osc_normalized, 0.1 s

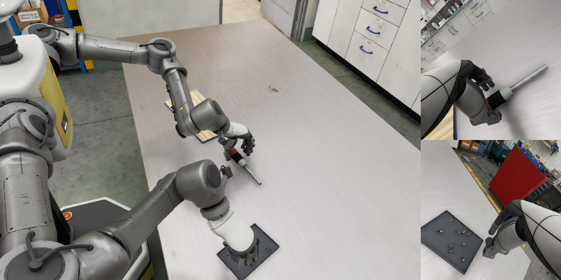R 503 -518 86, 0 1 -100, 50 -87 -1, 0, tips 18 39 122, 19 63 124, 7 47 80, -11 43 71. L 648 -152 33, 0 -1 -100, -98 -17 0, 56, tips 13 -15 134, 25 -87 135, 6 -87 135, -11 -87 131. Base. Camera 327 -848 794, 22 70 -67, 95 -30 0

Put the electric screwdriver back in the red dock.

[0.000, 0.000, 0.000, 0.000, 0.000, 0.000, 0.99, 0.000, 0.000, 0.000, 0.000, 0.000, 0.000, 0.000, 0.000, 0.000, 0.000, 0.000, 0.000, 0.002, -0.001, -0.020, 0.000, 0.000, 0.000, -0.08, 0.000, 0.000, 0.000, 0.000, 0.000, 0.000, 0.000, 0.000, 0.000, 0.000, 0.000, 0.000, 0.000, 0.000, 0.000]
